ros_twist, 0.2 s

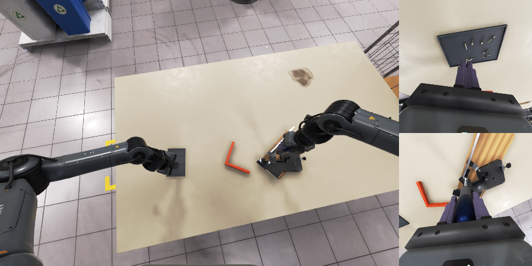R 412 -373 184, 0 0 -100, -25 -97 0, 35. L 361 116 59, 8 -28 -96, 95 -27 16, 2. Base. Head 0 69. Camera 216 0 872, 36 0 -93, 0 -100 0

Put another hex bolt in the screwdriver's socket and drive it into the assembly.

right_twist: {linear: {x: 0.000, y: 0.000, z: 0.000}, angular: {x: 0.00, y: 0.00, z: 0.00}}
right_gripper: {position: 0.000}
left_twist: {linear: {x: 0.019, y: -0.034, z: 0.007}, angular: {x: -0.45, y: -0.57, z: -1.15}}
left_gripper: {position: 0.004}
cmd_vel: {linear: {x: 0.000, y: 0.000}, angular: {z: 0.00}}
head: {pan: 0.00, tilt: 0.00}
